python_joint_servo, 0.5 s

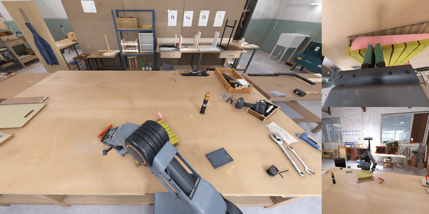R joints -54 48 86 -22 56 128, 402 367 835, 18 -30 -94, 87 50 0, 6. Torso joints 470. Base. Camera 25 167 1507, 76 1 -65, 1 -100 0
arm.servo_j([-0.940, 0.830, 1.505, -0.387, 0.985, 2.234])
arm.gripper.move(0.006)
torso.move(0.470)
base.move(0.000, 0.000, 0.000)

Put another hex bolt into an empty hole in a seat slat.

arm.servo_j([-0.940, 0.834, 1.504, -0.388, 0.982, 2.235])
arm.gripper.move(0.021)
